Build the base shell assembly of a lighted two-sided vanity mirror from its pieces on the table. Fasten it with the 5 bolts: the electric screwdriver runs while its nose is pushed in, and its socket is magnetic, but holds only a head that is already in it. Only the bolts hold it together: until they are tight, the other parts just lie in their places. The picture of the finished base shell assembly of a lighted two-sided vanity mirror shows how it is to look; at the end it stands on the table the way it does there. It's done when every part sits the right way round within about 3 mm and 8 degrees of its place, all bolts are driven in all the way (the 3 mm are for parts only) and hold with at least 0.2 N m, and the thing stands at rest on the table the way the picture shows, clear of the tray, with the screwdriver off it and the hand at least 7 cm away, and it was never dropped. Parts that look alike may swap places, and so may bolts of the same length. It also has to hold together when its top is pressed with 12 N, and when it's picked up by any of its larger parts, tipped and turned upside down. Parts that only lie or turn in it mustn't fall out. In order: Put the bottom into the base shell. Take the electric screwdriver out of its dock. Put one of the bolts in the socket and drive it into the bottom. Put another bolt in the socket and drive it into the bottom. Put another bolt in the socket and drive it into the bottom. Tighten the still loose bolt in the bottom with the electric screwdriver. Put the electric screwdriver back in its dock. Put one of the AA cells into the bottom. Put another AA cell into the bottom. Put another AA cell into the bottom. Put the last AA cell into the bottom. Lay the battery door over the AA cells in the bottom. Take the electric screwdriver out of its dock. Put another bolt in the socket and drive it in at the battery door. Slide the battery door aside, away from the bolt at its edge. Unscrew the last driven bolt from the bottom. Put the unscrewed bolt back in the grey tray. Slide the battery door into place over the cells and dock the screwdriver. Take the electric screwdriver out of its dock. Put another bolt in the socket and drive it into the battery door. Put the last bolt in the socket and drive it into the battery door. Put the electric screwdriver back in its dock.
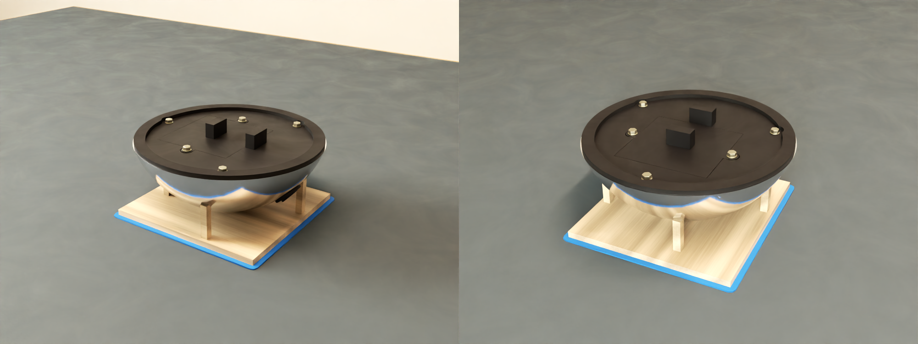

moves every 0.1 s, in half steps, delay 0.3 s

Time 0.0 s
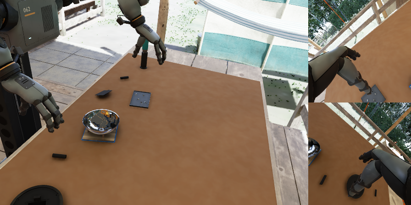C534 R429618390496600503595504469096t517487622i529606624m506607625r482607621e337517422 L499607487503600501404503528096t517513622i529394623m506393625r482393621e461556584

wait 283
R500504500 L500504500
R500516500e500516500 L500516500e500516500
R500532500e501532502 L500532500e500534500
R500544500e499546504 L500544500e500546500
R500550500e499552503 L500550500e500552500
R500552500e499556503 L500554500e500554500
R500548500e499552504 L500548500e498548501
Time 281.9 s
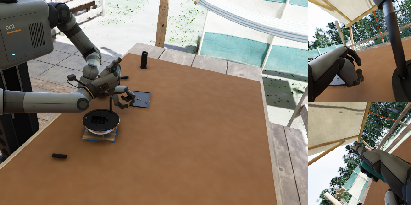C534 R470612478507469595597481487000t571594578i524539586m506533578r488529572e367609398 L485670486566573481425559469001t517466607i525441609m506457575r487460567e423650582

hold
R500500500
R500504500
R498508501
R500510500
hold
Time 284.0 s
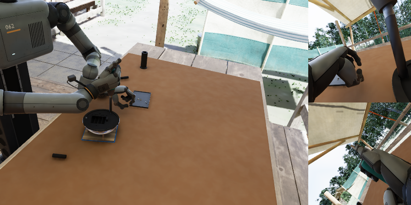C534 R470613479507469595597481487000t571594578i524539586m506533578r488529572e367611399 L485670486566573481425559469001t517466607i525441609m506457575r487460567e423650582

hold
hold
hold
hold
hold
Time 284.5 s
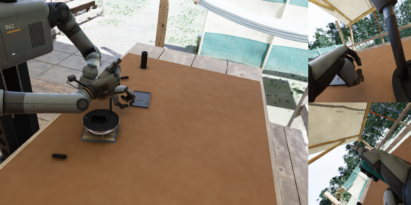C534 R470613479507469595597481487000t571594578i524539586m506533578r488529572e367611399 L485670486566573481425559469001t517466607i525441609m506457575r487460567e423650582

R501510497
hold
R501510497
R501512497
hold
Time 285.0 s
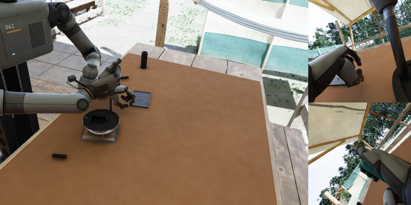C534 R470613479507469595597481487000t571594578i524539586m506533578r488529572e367611399 L485670486566573481425559469001t517466607i525441609m506457575r487460567e423650582

hold
hold
R501512497
hold
hold
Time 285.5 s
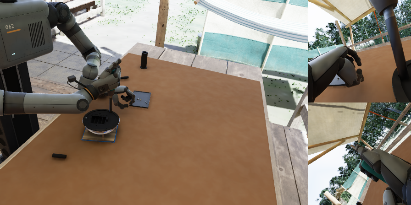C534 R470613479506470595597481487000t571594578i524539586m506533578r488529572e367611399 L485670486566573481425559469001t517466607i525441609m506457575r487460567e423650582

hold
R501512496
hold
R501512497
hold
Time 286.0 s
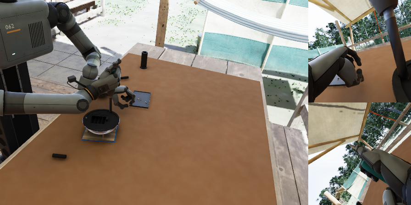C534 R469614479506470595597481487000t571594578i524539586m506533578r488529572e367611399 L485670486566573481425559469001t517466607i525441609m506457575r487460567e423650582

hold
R501512496
hold
R503514497m500501492r500501494
Ri500499492
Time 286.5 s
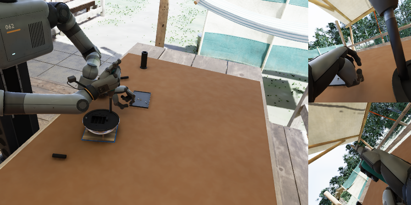C534 R469614479506470595597481487000t570594578i524539586m506532578r488528572e367611399 L485670486566573481425559469001t517466607i525441609m506457575r487460567e423650582

hold
R501512496
hold
hold
hold
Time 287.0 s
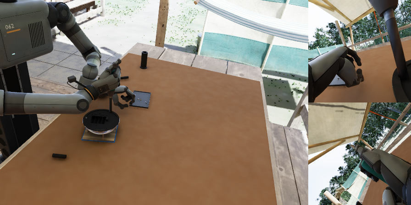C534 R469614479506470595597481487000t571594578i524539586m506532578r488528572e367611399 L485670486566573481425559469001t517466607i525441609m506457575r487460567e423650582

hold
R503514497
hold
hold
hold
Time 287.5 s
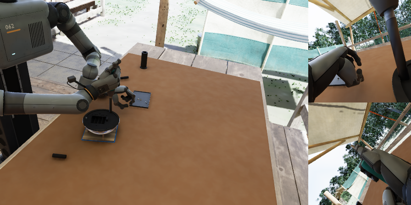C534 R469614479506470595597480487000t571594578i524539586m506532578r488528572e367611399 L485670486566573481425559469001t517466607i525441609m506457575r487460567e423650582

hold
hold
hold
hold
hold
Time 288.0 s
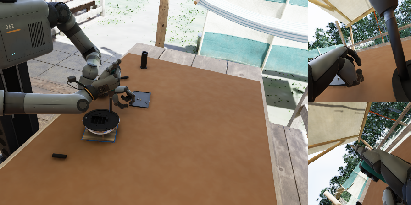C534 R470614479506470595597481487000t571594578i524539586m506532578r488528572e368611399 L485670486566573481425559469001t517466607i525441609m506457575r487460567e423650582

hold
R501510496
R501506496
R501500496
R501498497
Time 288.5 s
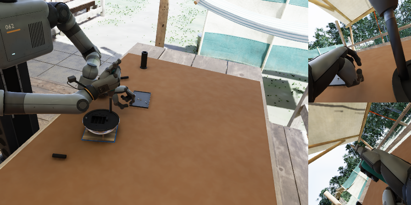C534 R469614479506470595597481487000t571594578i524539586m506532578r488528572e368611399 L485670486566573481425559469001t517466607i525441609m506457575r487460567e423650582

R501494497
R501492497
R499486498
R498482501
R498486501
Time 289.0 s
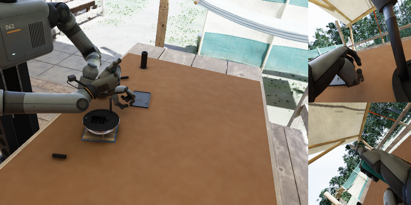C534 R470613478507469595597481487000t571594578i524539586m506532578r488528572e367610399 L485670486566573481425559469001t517466607i525441609m506457575r487460567e423650582

hold
R500498500
hold
hold
hold
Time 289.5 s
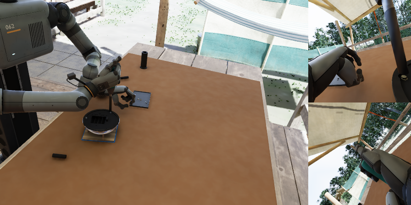C534 R470610478507468595597481487000t570594578i524539586m506532578r488528572e367610398 L485670486566573481425559469001t517466607i525441609m506457575r487460567e423650582

hold
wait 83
R499490503 L502494506500502500500
R499480504497500499500 L505488513499506498500
R498472505496500499500 L508484523499514496500
R498470505496498499500 L510486528499522496500
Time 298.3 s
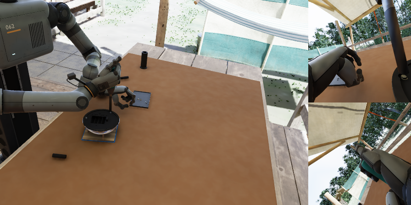C534 R470610478507468595597481487000t570594578i524539586m506532578r488528572e367610398 L485670486566573481425559469001t517466607i525441609m506457575r487460567e423650582

R497466503 L514488533498528494500
R498460501 L518490538497534492500
R498460501 L520490544499536492500
R498462501 L521492546501536491500
R500474500 L520494544503536490500
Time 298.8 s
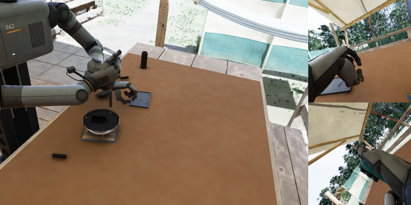C534 R469604479506470595597481488000t570594578i524539586m506532578r488528572e367606397 L487667492564571470423561481001t517466607i525441609m506457575r487460567e424642595

L522494543506536492500
L521494541506536492500
L520496539506536492500
L520498539508536493500
L521498535510536492500
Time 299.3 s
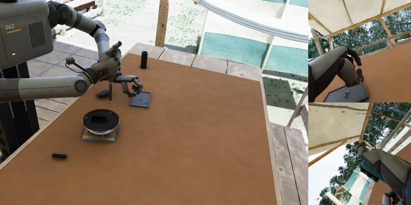C534 R469596479506470595597481488000t570594578i524539586m506532578r488528572e366602396 L493665504555567450427568511001t517466607i525441609m506457575r487460567e424617616

L522498532512534492500
L522498531514534493500
L520498527514534493500
L520500525517534494500e464564496
L518504526520532495500
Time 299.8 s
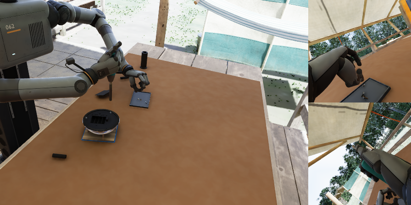C534 R469596479506470595597481488000t570594578i524539586m506532578r488528572e366602396 L497664514543568440439570537001t517466607i525441609m506457575r487460567e422608621

L517502519520532495500
L515502512520530497500
L513502508523530498500
L513502506523530500500
L511504502524528502500
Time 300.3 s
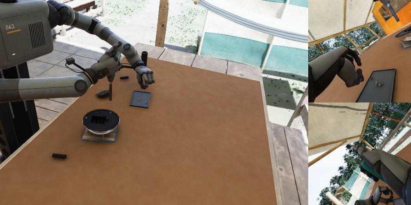C534 R469596479506470595597481488000t570594578i524539586m506532578r488528572e366602396 L502665522528576442459564565001t517466607i525441609m506457575r487460567e416621619

L509506497527528503500
L511506494527526505500e554474472
L509506490528524507500
L507508485529524509500
L506510481527524510500
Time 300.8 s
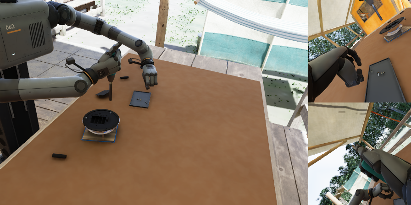C534 R469596479506470595597481488000t570594578i524539586m506532578r488528572e366602396 L505667524511589457481545587001t517466607i525441609m506457575r487460567e430616612

L503510478527522511500
L501512474528522513500
L503512471527520516500
L500514470524516515500
L501514472522514515500
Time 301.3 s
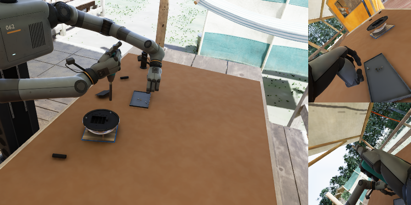C534 R469596479506470595597481488000t570594578i524539586m506532578r488528572e366602396 L506670521494598480499520598001t517466607i525441609m506457575r487460567e444615598

L500512477518512515500
L498510477515510512500
L495514480511508507500
L496518482506504504500
L498516488
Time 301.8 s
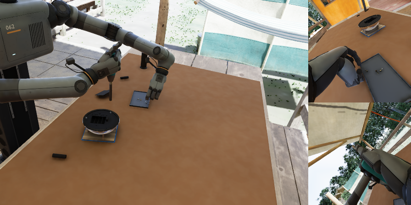C534 R469596479506470595597481488000t570594578i524539586m506532578r488528572e366602396 L507673515479598500511502599001t517466607i525441609m506457575r487460567e452615583

hold
hold
L498498501
hold
hold
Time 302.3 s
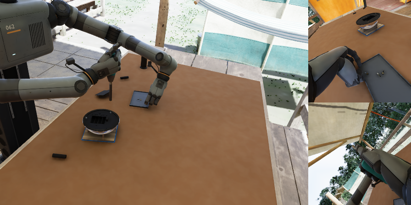C534 R470596479506470595597481488000t570594578i524539586m506532578r488528572e366602396 L506676512475597506514497599001t517466607i525441609m506457575r487460567e455616576

hold
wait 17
L496504508500494500500
L493510515500486500500
L493512522500482500500
L495510521500482500500
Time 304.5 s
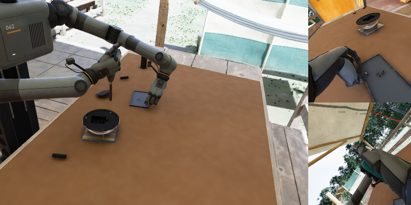C534 R469596479506470595597481488000t570594578i524539586m506532578r488528572e366602396 L506676512475597506514497599001t517466607i525441609m506457575r487460567e455616576

L494512513500488500500
L497512503
L498510501
L500506500
hold
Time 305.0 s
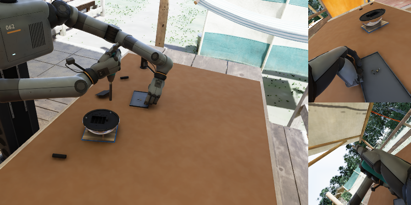C534 R469596479506470595597481488000t570594578i524539586m506532578r488528572e366602396 L504679516474597503501497600001t517466607i525441609m506457575r487460567e451618584

hold
hold
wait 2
L498500501
hold
hold
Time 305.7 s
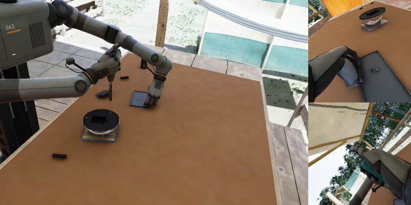C534 R469596479506470595597481488000t570594578i524539586m506532578r488528572e366602396 L504681516474597503501497600001t517466607i525441609m506457575r487460567e451618584

L500504500
hold
hold
hold
Lt500501501
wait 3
Lt500497501i500503500
Lt500496501i500504501
Li500504500
Lt500497500i500505500
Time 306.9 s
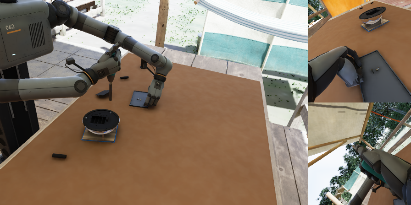C534 R469596479506470595597481488000t570594578i524539586m506532578r488528572e366602396 L504681516474597503501497600001t517466607i525442609m506457575r487460567e451618584

Lt500497500i500505500
Lt500501500i500501500
Lt500499499i500502498m500500499r500500499
L499504503t500497498i500503497m500500497r500500497
hold
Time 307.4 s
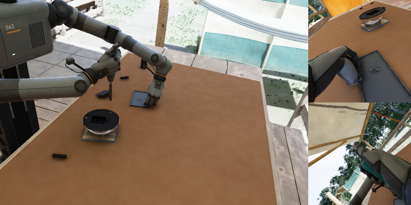C534 R469596479506470595597481488000t570594578i524539586m506532578r488528572e366602396 L504681516475597503501497600000t518463608i524447610m506457575r487460567e451618584

Lm500500497r500500497
Lm500500497r500500497
L500500500m500500497r500500497
L500496500m500500497r500500497
L500494500t501496499m500500497r500500497
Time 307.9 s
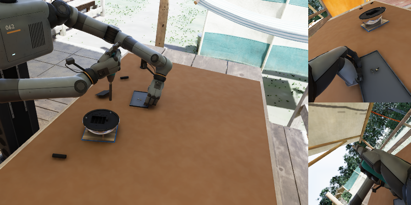C534 R469596479506470595597481488000t570594578i524539586m506532578r488528572e366602396 L504681516474597503501497600000t517463607i524447608m506456571r487460563e451618584

L498492501m500500497r500499498
L498492501i500502499m500499498
Li500503499r500499499
Lm500499499r500499499
hold
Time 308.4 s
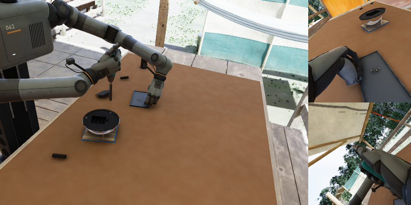C534 R469596479506470595597481488000t570594578i524539586m506532578r488528572e366602396 L504680516474597503501497600000t517461606i524448608m506456566r487459559e451618584

Lt500498499i500503498
hold
hold
hold
hold
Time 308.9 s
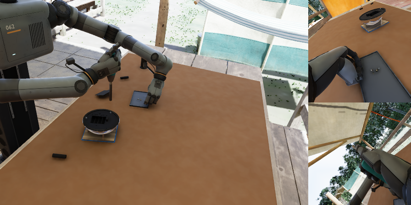C534 R469596479506470595597481488000t570594578i524539586m506532578r488528572e366602396 L504680516474597503501497600000t517460607i524449608m506455565r487458558e451618584

hold
R495490504497502499500 L497490499
R489478510496502495500 L494474494
R481472519494502489500 L488456485501498504500e505480509
R470474530490504483500 L481446477501496510500
R461476539488506479500 L473440465500496519500
R451478547487506475500 L467432455501494525500
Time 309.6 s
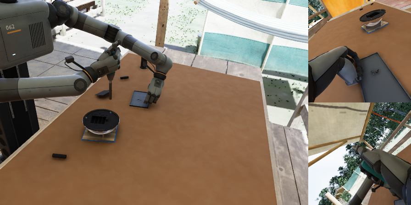C534 R468593480506471596597478487000t570594578i524539586m506532578r488528572e365603395 L503676515474596503500497600000t517460606i524449608m506455565r487458558e451616585

R444480556485506471500 L460430446503492531500i500504498
R441484559485506469500 L456432443503490533500
R437486561485506469500 L454434442503490533500
R439492560485508469500 L452434443503490533500i500503498
R441496559485506469500 L449436440501492533500e510490475
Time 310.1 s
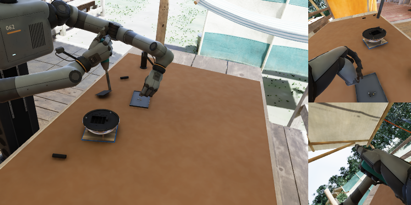C534 R455588493506480598588455485000t570594578i524539586m506532578r488528572e362612397 L494658503454589502495495600000t517461607i524449608m506455565r487458558e455612580

R446498556485506471500 L449440442501490533500
R454500548486506473500 L448444444502490535500
R463504539487504477500 L448448449502490535500
R471508532489504481500 L452454454503492531500t501498500
R479510524491504482500 L455460459501492527500
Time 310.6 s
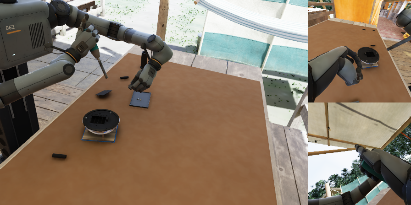C534 R439586508509491599571431487000t570594578i524539586m506532578r488528572e360624402 L480640486429570498488490599000t517461607i524449608m506455565r487458558e457611574

R488510515493502486500 L461470469500492523500
R498514507493500492500 L467478478501494521500
R503512503494500496500 L472484487502496516500
L475490494501496510500
L480496499499498504500
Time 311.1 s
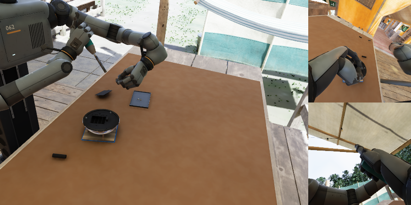C534 R433589515512495599559420489000t570594578i524539586m506532578r488528571e360628404 L469629475414551494485486598000t517460607i524449609m506455565r487458558e457613571

hold
L498498501
hold
hold
hold
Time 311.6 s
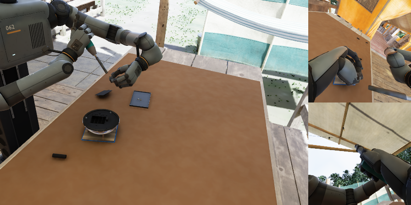C534 R433590515512497599557419491000t570594578i524539586m506532578r488528571e361628404 L463626473410543492484484597000t517460607i524449609m506455565r487458558e457614573

hold
hold
hold
hold
hold
Li500504497
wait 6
L498504507
L494510519501500502500
L491514529
L491516533e490498531
L492514531
